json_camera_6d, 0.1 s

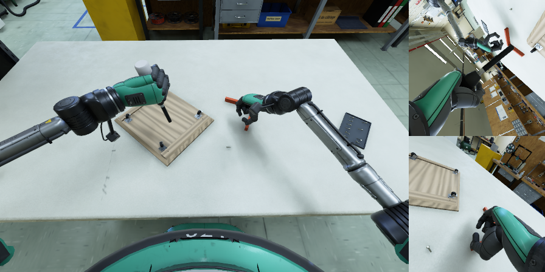R 138 -64 642, -19 56 81, -41 -80 45, 3, tips 18 34 107, 18 60 108, 6 44 74, -10 40 65, -22 40 59. L -112 -165 464, 23 -79 57, -97 -20 12, 0, tips 35 -63 103, 20 -37 69, 5 -36 69, -9 -32 64, -21 -30 62. Base. Head 0 52. Camera 562, 0 -54 -84
{"right": {"position": [0.138, -0.064, 0.642], "rotation": [-0.893, 0.242, -0.380, -0.406, -0.796, 0.449], "gripper": 0.003, "thumb": [0.018, 0.034, 0.107], "index": [0.018, 0.060, 0.108], "middle": [0.006, 0.044, 0.074], "ring": [-0.010, 0.040, 0.065], "little": [-0.022, 0.040, 0.059]}, "left": {"position": [-0.112, -0.165, 0.464], "rotation": [-0.015, 0.578, 0.816, -0.973, -0.197, 0.122], "gripper": 0.000, "thumb": [0.035, -0.063, 0.103], "index": [0.020, -0.037, 0.069], "middle": [0.005, -0.036, 0.069], "ring": [-0.009, -0.032, 0.064], "little": [-0.021, -0.030, 0.062]}, "base": [0.000, 0.000, 0.000], "head": [0.001, 0.908]}

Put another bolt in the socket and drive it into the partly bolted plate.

{"right": {"position": [0.132, -0.076, 0.664], "rotation": [-0.875, 0.380, -0.299, -0.482, -0.742, 0.465], "gripper": 0.003, "thumb": [0.018, 0.034, 0.107], "index": [0.018, 0.060, 0.108], "middle": [0.006, 0.044, 0.074], "ring": [-0.010, 0.041, 0.066], "little": [-0.022, 0.040, 0.059]}, "left": {"position": [-0.148, -0.173, 0.467], "rotation": [-0.134, 0.590, 0.796, -0.974, -0.225, 0.003], "gripper": 0.000, "thumb": [0.035, -0.066, 0.102], "index": [0.020, -0.045, 0.055], "middle": [0.005, -0.043, 0.057], "ring": [-0.011, -0.041, 0.055], "little": [-0.022, -0.040, 0.049]}, "base": [0.000, 0.000, 0.000], "head": [0.003, 0.908]}
